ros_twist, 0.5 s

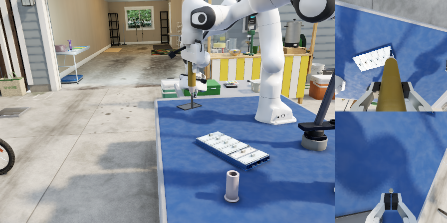R 467 -508 882, 1 50 -87, 83 48 29, 2. L 539 -104 1118, 0 0 -100, 21 -98 1, 35. Camera 710 1047 1322, -5 -94 -33, -100 6 -3

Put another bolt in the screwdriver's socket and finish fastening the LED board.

right_twist: {linear: {x: 0.000, y: 0.227, z: 0.020}, angular: {x: 0.53, y: 0.26, z: -0.31}}
right_gripper: {position: 0.005}
left_twist: {linear: {x: 0.000, y: 0.000, z: 0.000}, angular: {x: 0.00, y: 0.00, z: 0.00}}
left_gripper: {position: 0.025}
